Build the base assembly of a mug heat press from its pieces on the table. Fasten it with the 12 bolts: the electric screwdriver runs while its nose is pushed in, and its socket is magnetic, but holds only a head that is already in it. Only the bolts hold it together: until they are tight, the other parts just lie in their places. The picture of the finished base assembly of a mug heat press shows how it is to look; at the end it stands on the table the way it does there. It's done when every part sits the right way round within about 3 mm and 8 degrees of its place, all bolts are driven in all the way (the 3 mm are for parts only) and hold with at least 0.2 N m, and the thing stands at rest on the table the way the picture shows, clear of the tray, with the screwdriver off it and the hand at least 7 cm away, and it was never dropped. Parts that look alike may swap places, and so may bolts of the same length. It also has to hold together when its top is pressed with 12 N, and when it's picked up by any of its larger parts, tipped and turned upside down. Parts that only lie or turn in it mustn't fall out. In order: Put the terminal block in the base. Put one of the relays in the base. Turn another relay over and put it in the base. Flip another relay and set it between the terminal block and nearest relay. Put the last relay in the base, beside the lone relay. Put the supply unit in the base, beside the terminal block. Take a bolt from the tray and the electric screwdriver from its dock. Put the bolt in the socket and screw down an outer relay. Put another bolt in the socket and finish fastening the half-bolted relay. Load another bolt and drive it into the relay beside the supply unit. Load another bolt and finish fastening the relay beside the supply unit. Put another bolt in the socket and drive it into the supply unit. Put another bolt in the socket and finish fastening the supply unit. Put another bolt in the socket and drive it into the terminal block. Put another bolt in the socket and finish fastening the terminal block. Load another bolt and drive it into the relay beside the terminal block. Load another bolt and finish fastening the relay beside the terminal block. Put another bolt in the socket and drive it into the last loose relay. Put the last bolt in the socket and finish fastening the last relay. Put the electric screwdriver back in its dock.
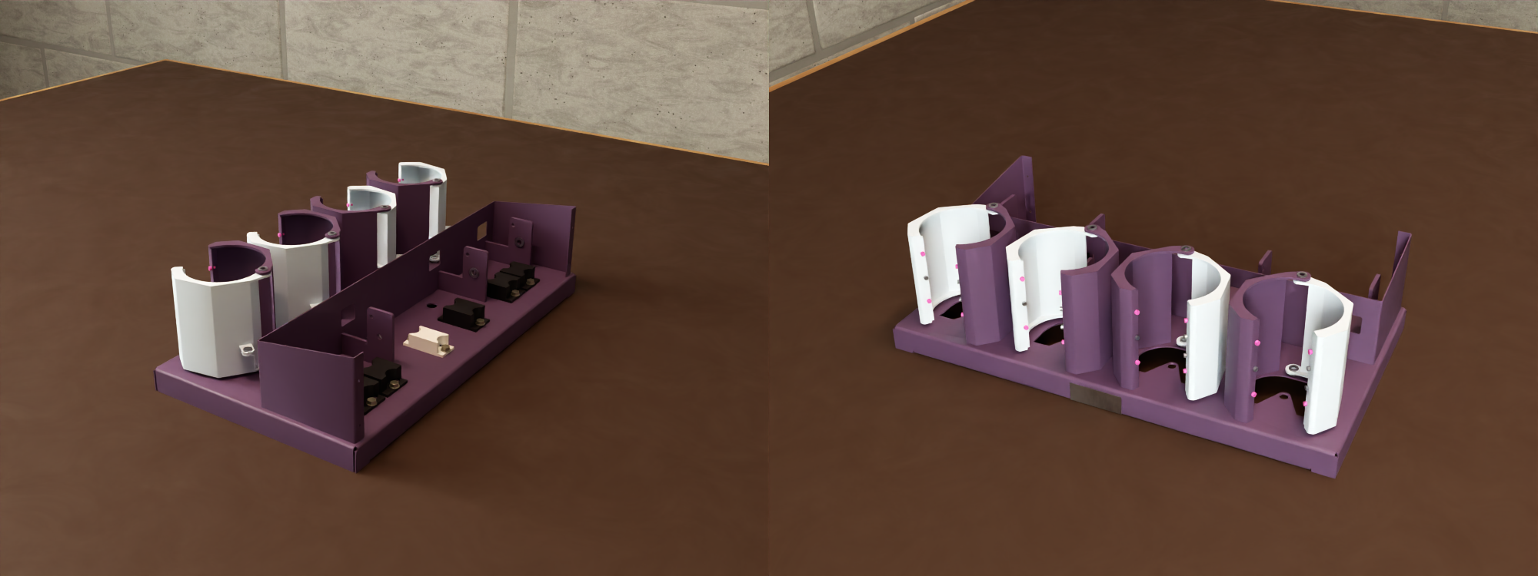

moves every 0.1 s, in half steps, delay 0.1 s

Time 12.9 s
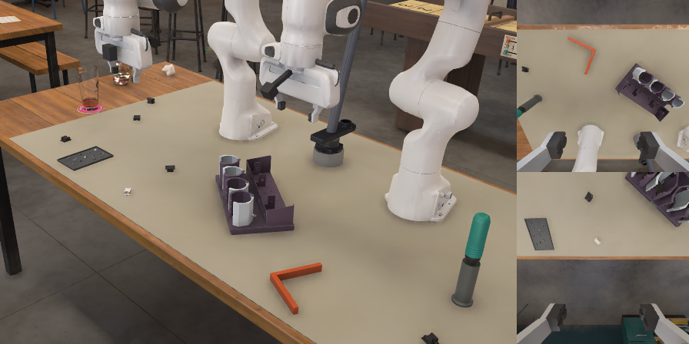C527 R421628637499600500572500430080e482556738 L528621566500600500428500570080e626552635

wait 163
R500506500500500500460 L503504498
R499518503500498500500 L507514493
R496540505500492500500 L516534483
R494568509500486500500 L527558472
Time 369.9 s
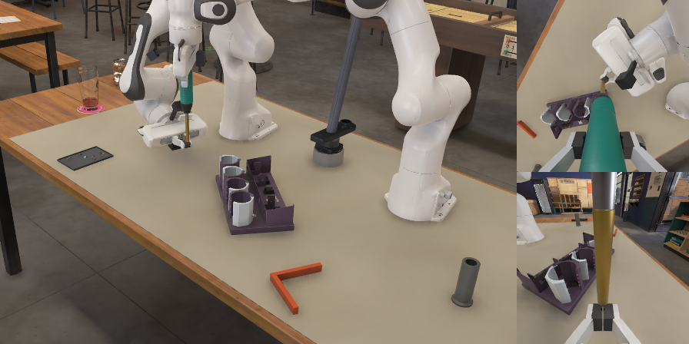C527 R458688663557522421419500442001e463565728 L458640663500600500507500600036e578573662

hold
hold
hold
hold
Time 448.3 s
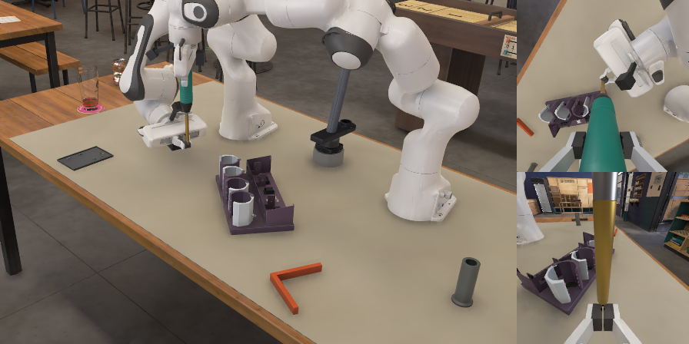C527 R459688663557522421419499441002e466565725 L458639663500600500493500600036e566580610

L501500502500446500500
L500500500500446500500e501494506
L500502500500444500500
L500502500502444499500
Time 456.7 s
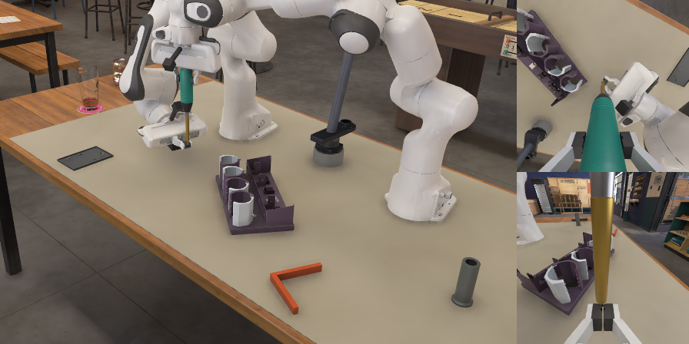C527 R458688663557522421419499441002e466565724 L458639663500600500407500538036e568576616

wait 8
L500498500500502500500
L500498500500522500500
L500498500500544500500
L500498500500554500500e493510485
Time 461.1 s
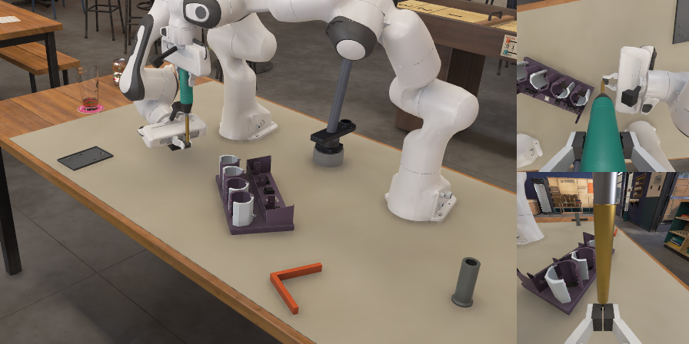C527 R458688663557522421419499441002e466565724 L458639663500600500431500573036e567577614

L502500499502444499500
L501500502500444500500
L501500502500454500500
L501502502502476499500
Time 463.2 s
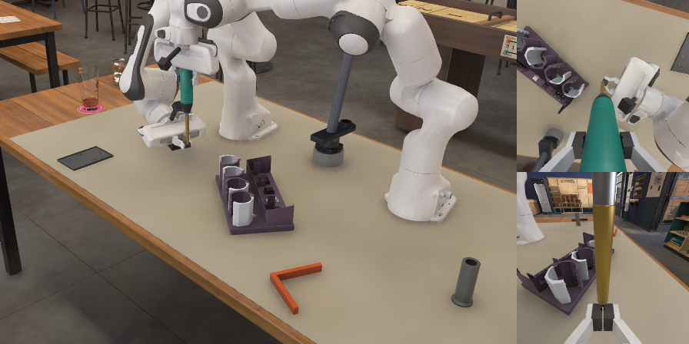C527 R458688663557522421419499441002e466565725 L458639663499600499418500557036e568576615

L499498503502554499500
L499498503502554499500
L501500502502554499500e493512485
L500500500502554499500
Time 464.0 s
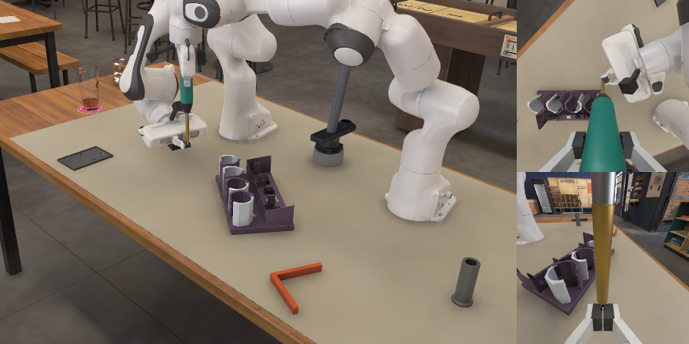C527 R458688663557522421419499441002e466565725 L458639663500600500493500600036e565580610

L501502502502520499500
hold
L501502502
hold
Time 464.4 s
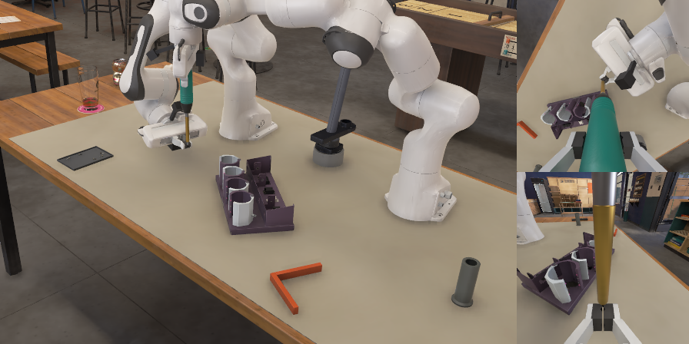C527 R459688663557522421419499441002e466565725 L458639663500600500507500600036e565581609

hold
L500502500502500499500
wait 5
L501496502
L500492500
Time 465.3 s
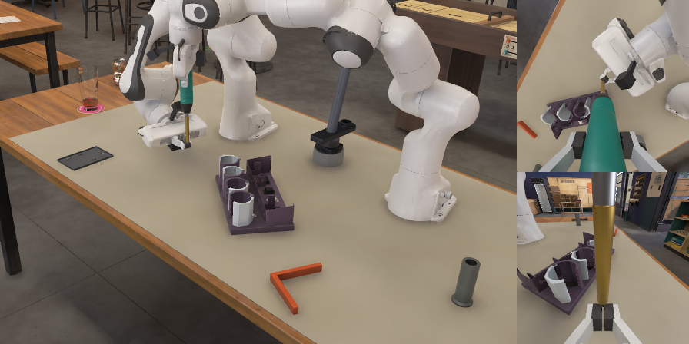C527 R459688663557522421419499441002e466565724 L458639663500600500507500600036e565581610

L500488500502492499500e498502497
L500486500502476499500
L499488498500458500500
L500488500500444500500
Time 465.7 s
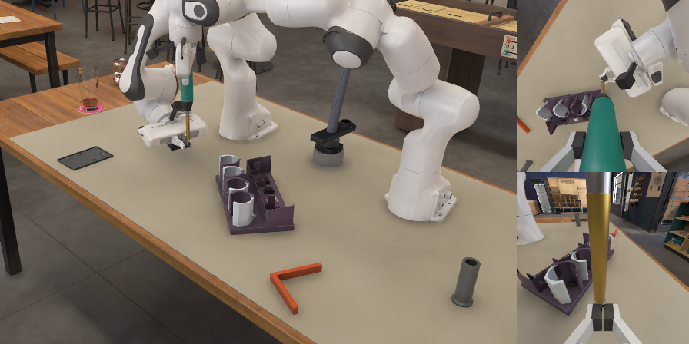C527 R458688663557522421419499441002e466565725 L458638663500600500495500600036e565581609

L500490500500434500500
L499488498498430501500e507488512
L499488498498428501500
R500502500 L500488500500428500500
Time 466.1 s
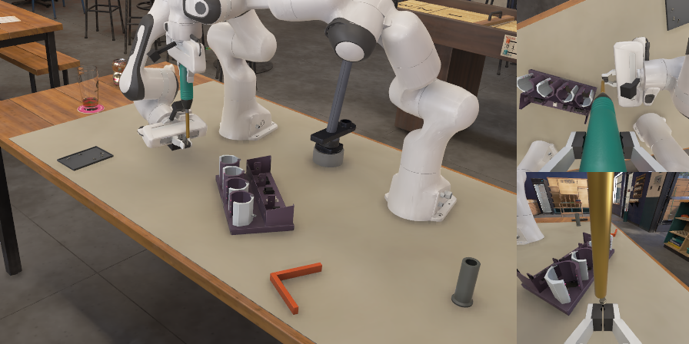C527 R458688663557522421419499441002e466565725 L458636663500600500448500585036e567578612

L501488502500432500500
L501490497500436500500
L501492497500450500500
L500492500500466500500
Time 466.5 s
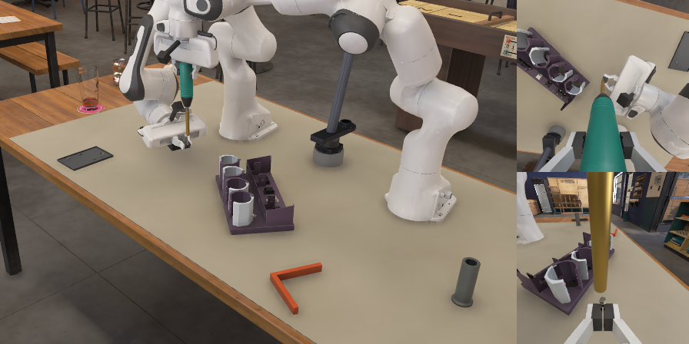C527 R458688663557522421419499441002e466565724 L458634663500600500413500549036e568576616

L500494500500482500500e501500497
hold
L502498499500498500500
L500498500
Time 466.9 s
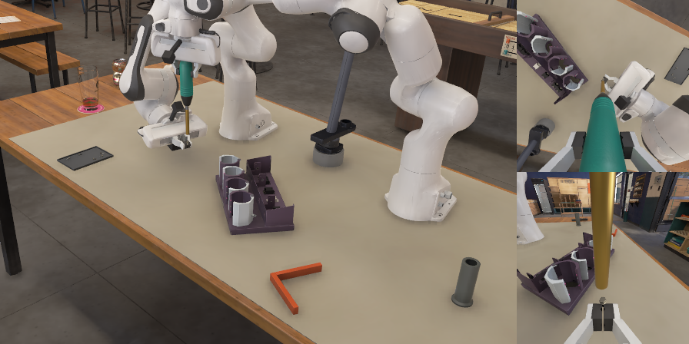C527 R458688663557522421419499441002e466565724 L458634663500600500408500539036e569575616

hold
hold
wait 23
L500500500
L500508500
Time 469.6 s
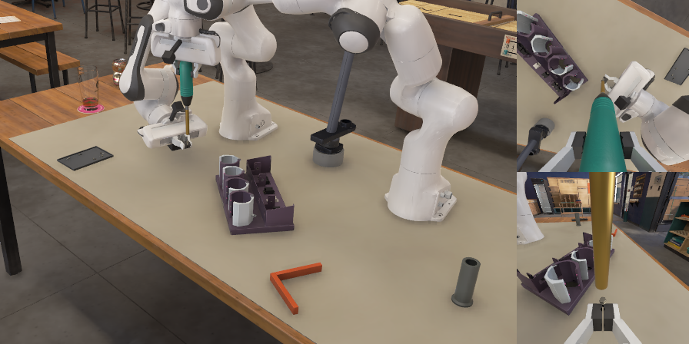C527 R458688663557522421419499441002e466565724 L458634663500600500408500538036e569575616

L499516498
L498518497
L498516497
R500498500 L500510500
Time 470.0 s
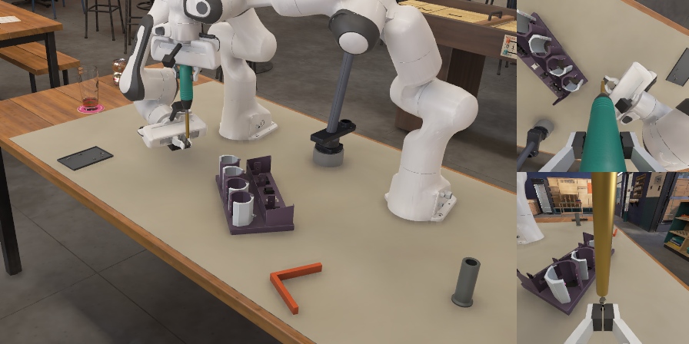C527 R458688663557522421419499441002e466565724 L458637662500600500408500538036e568576616

L500506500
L500502500
L500504500
hold
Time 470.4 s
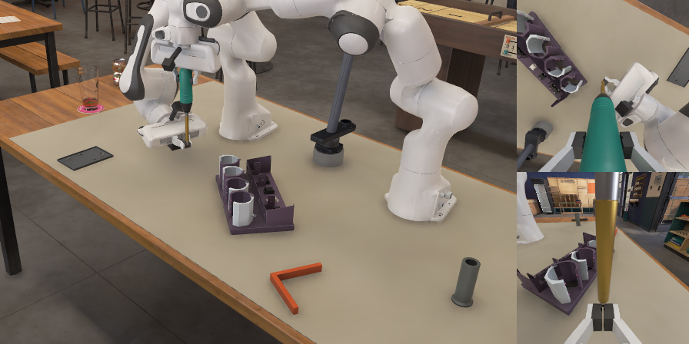C527 R458688663557522421419499441002e466565725 L458639662500600500408500538036e568576615

hold
hold
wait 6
L500498500500508500500
L500500500500530500500
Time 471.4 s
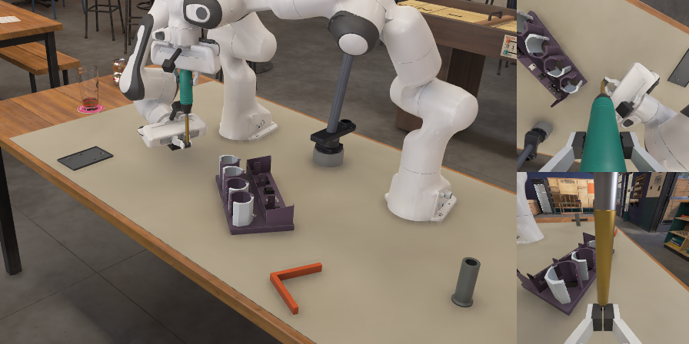C527 R458688663557522421419499441002e466565725 L458640662500600500408500538036e568576615

L500502500500548500500
L499500498500554500500
L500500500500554500500e493510485
L498500501500554500500
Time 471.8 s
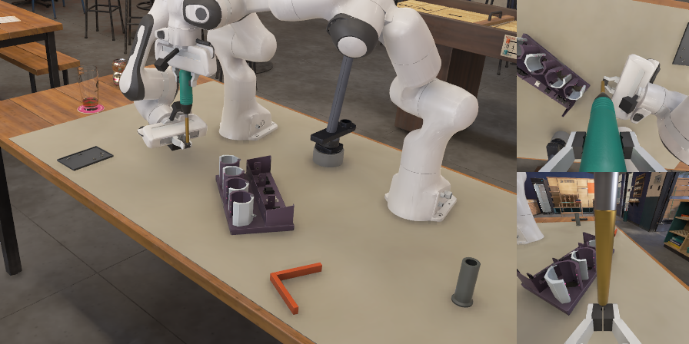C527 R458688663557522421419500441001e466565725 L458640662500600500423500564036e567577614

L498502501500554500500
L498502501500556500500
L501500502501556502500
L501500502501554502500
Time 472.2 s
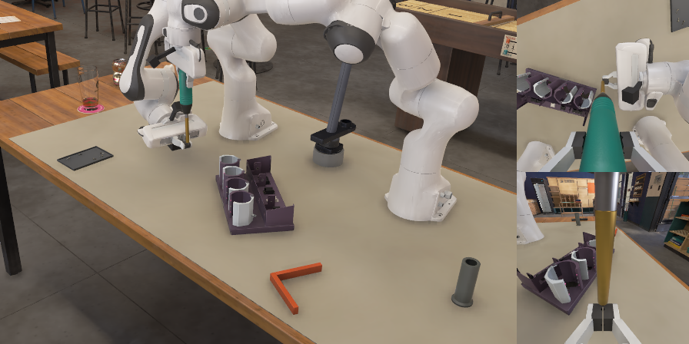C527 R458688663557522421419500441001e466565725 L457640663501600500456500590036e566579612

L500500500500554500500e495512484
L498500501500556500500
L499500498502546499500
L500502500500524500500
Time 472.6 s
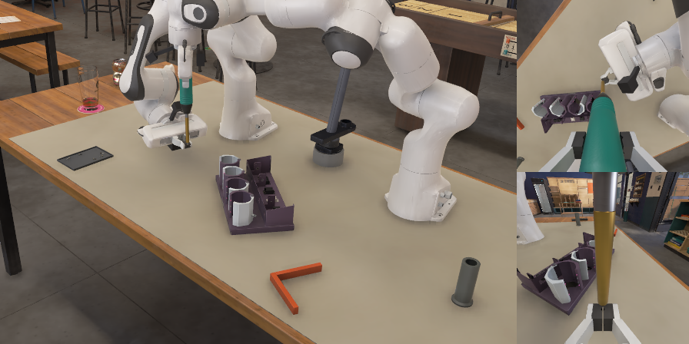C527 R458688663557522421419500441001e466565725 L457640663500600500497500600036e565581609

hold
hold
hold
hold
hold
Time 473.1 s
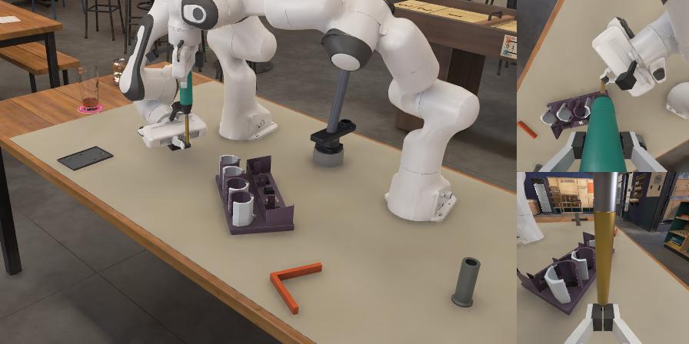C527 R458688663557522421419500441002e466565724 L457640663500600500507500600036e565582609

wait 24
R500500500500500500514
R500500500500500500507
hold
hold
R498500504
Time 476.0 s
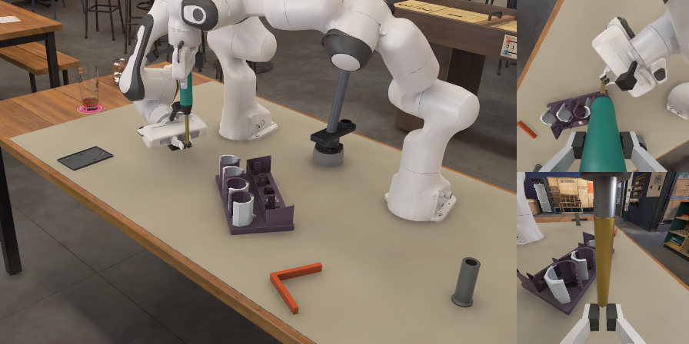C527 R458688663557522421419499441007e466565724 L458641663500600500507500600036e564582609

R490496514498498508500
R481494526494496520500
R468492539488490541500
R457494545484482557504 L502496499
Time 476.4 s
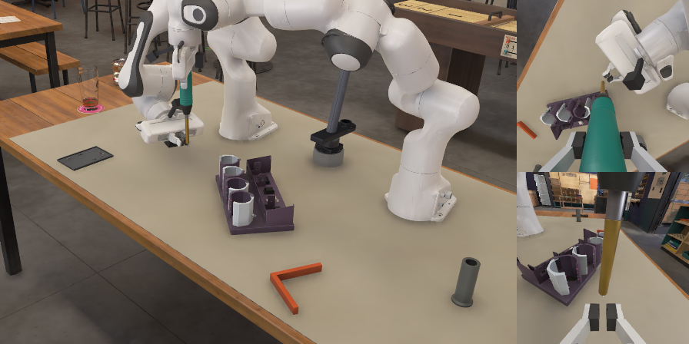C527 R456687666556525421421489440007e466564727 L457641663500600500507500600036e564582609

R451498539481476568500 L512496493
R452506529480474571500 L525494487
R453510522480470571500 L545494474
R452514518482466570500 L563492466e560462463
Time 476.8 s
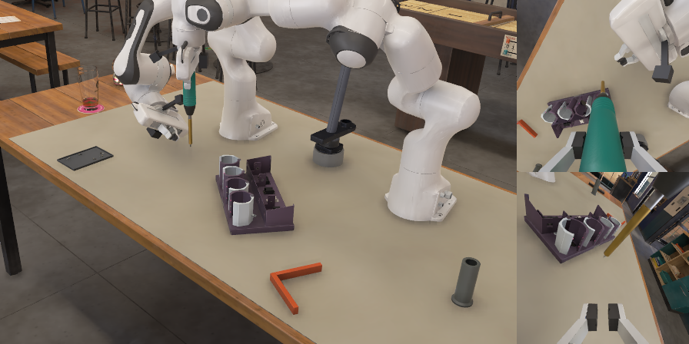C527 R446688674553541426449446433011e469560733 L461640661500600500507500600036e567580607

R454514512482462570500 L575492454
R455512511484460569500 L584490450502498499500
R455512511485458568500 L589492450502490499500e591458472
R457512510486456565500 L586492449501478497500
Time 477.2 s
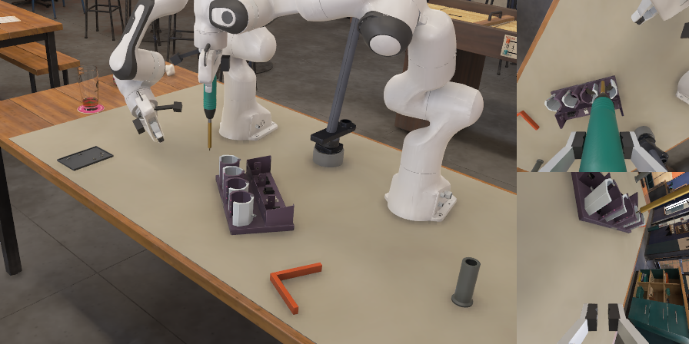C527 R436691677548557434503423436011e469560735 L478639652499600500506500600036e583571600

R461514513488454561500 L585492447501466497500e588472479
R461512513490450560500 L585494447501454497500
R460512511492448559500 L587502446501444497500
R460514511493446556500 L584514450501440497500
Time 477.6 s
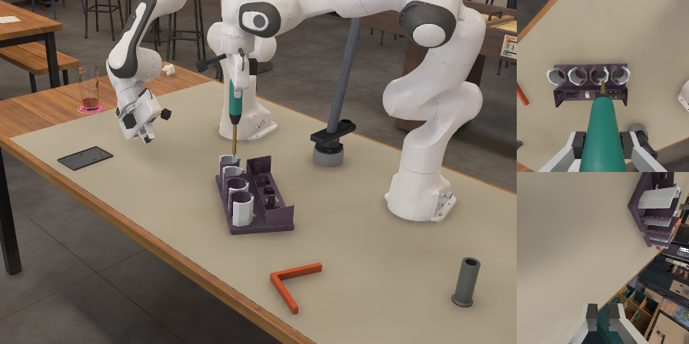C527 R427693680541572444558432455011e470560734 L496638641499600500478499598036e602564595

R462514511493442554500 L578534454501440497500
R461512510495440553500 L567554461501442497500
R461512510497438549500 L557568467501452497500
R462512511499436548500 L546574472499464498500
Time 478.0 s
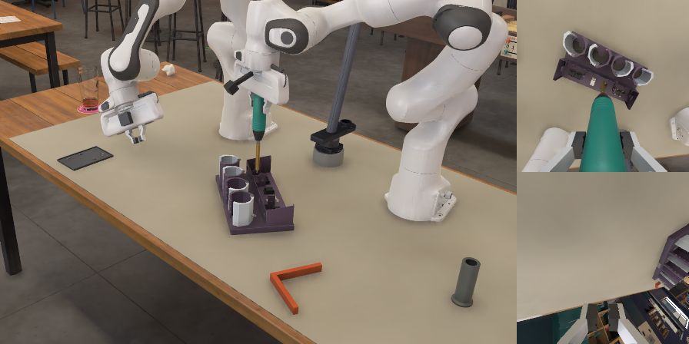C527 R418696682532584456592461492011e469560733 L511647632499600500439499579036e618563591

R461514513500434545500 L532566480500478500500
R458514512502434541500 L521554489500490500500
R456516513504432537500 L510540494
R456516513506430536500e493514474 L503528498
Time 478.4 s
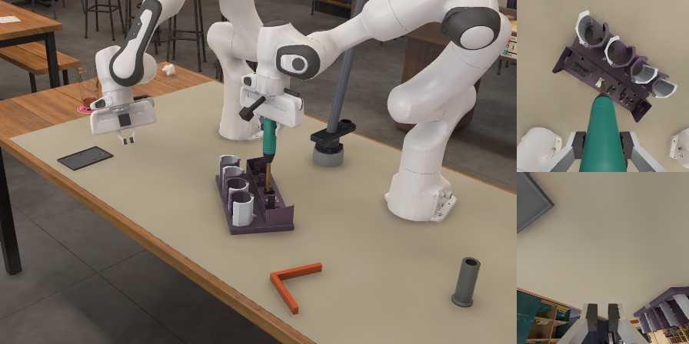C527 R409698685522593469591491539011e468562730 L517661628500600500428500570036e621563591

R457518515508428535500 L499512498
R455520514510428531500 L500502500
R451526516512428528500
R449530517513428525500 L500498500
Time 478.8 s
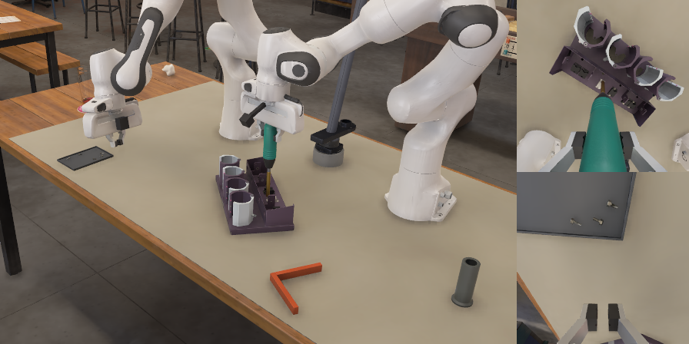C527 R399702687511598484558506582011e465565725 L517664628500600500428500570036e620563592

R445536518515430521500
R447536516515438517500
R456532513512456512500
R469522510505476509500
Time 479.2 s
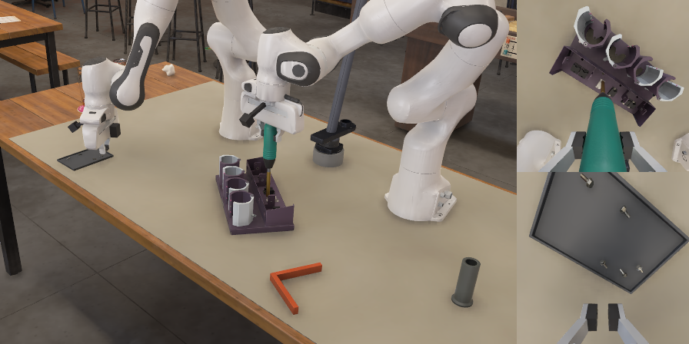C527 R388709691502600498511502599011e459571719 L517664628500600500428500570036e620563592

R486512504502490503500
R495504503
hold
hold
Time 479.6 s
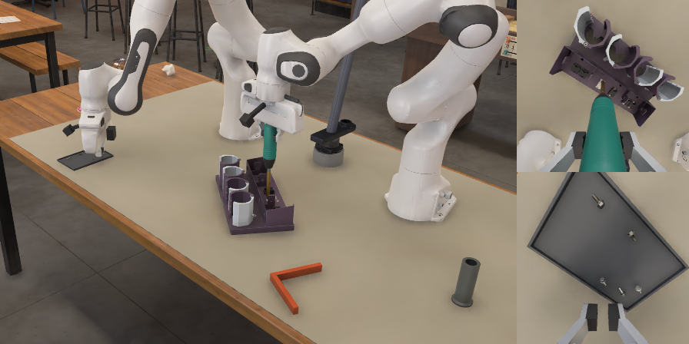C527 R385711691500600500503500600011e456574717 L517664628500600500428500570036e620563592

hold
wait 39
R496502500
R484504501 L500500500
R475508501 L500502500
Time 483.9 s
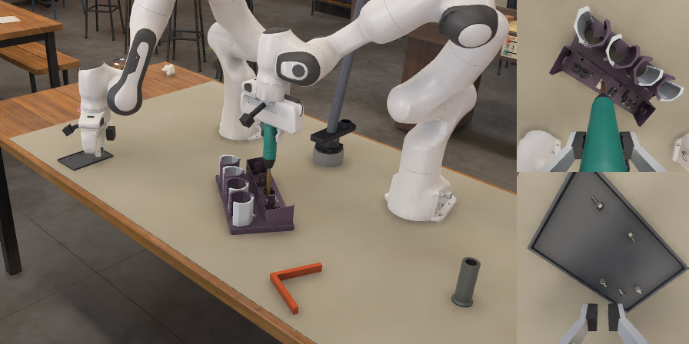C527 R384712691500600500504500600011e456574717 L517664628500600500428500570036e620563592

R469510500e487518487 L500504500
R474512500 L500502500
R484512501 L500502500
R494510501 L499502498
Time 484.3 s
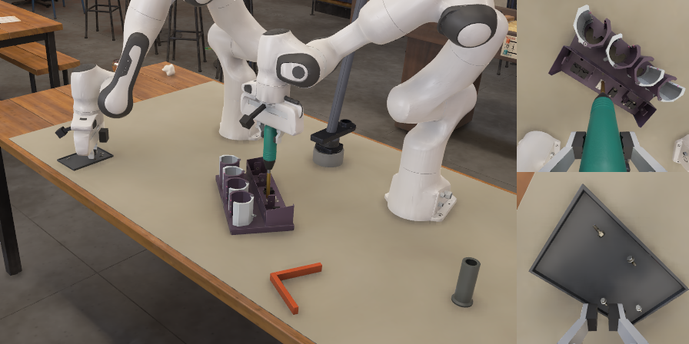C527 R379714691500600500504500600011e454578715 L517665628500600500428500570036e619563592

R498506501 L501504497
hold
R500502500 L500500500
R500504500
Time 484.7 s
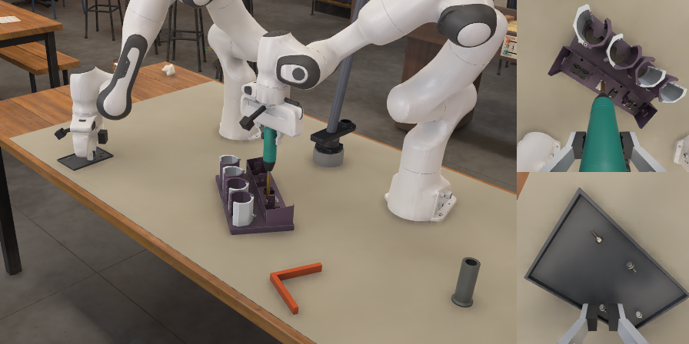C527 R378715692500600500504500600011e452579714 L517666628500600500428500570036e619562592

hold
R500502500
hold
R500502500
R500504500
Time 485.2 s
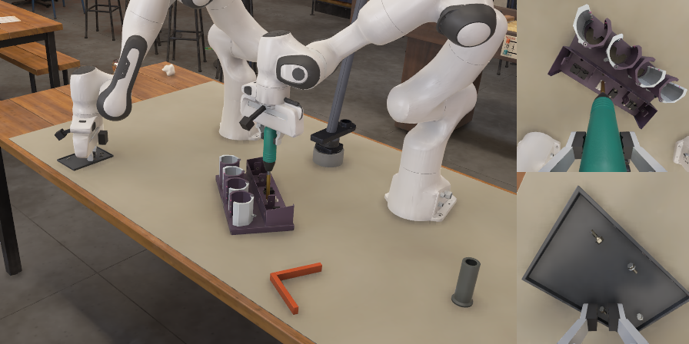C527 R378716692500600500504500600011e452579714 L517666628500600500428500570036e619562593

R500504500
hold
R500502500
hold
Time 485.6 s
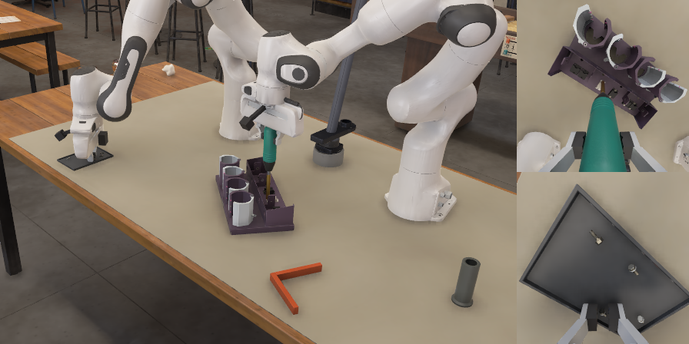C527 R378716692500600500504500600011e452580714 L517666628500600500428500570036e619562593

R500500500500500500495
hold
hold
hold
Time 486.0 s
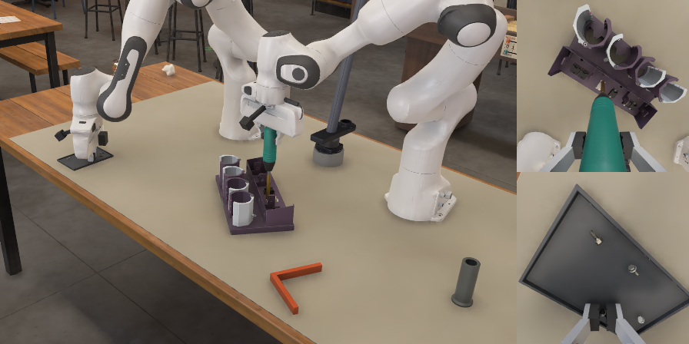C527 R378716692500600500504500600006e452580714 L517666628500600500428500570036e619562593

R500500500500500500497
hold
R500496500
R497486499500500500504
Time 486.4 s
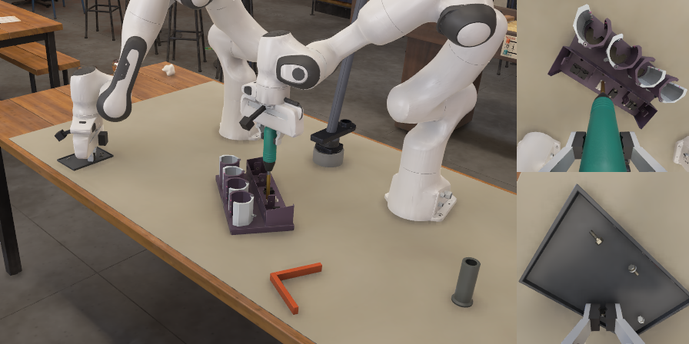C527 R378716692500600500504500600006e452580714 L517666628500600500428500570036e619562593

R489482502
R478492506
R479504508
R490512506
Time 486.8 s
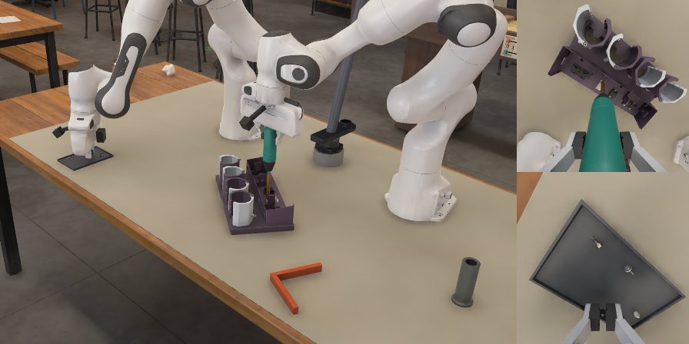C527 R376714692500600500503500600006e452579715 L517666628500600500428500570036e619562593

R497510502
R500510500
R500506500
hold
